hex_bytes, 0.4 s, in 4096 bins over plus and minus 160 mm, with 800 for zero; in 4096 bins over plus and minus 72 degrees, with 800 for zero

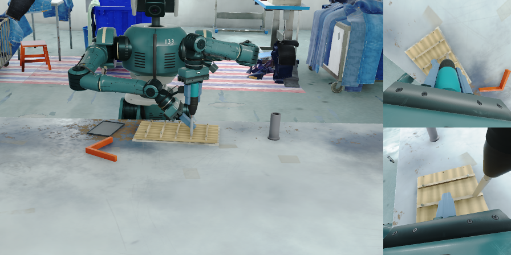R 23 665 1791, 73 68 -5, -7 0 -100, 0. L 20 540 1728, -1 100 0, -76 -1 -65, 38. Base. Camera 705, 1 35 94, 100 -3 0

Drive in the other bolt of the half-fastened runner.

8037FA7F1800800800FFF7E172C72A800800800BF7800800800
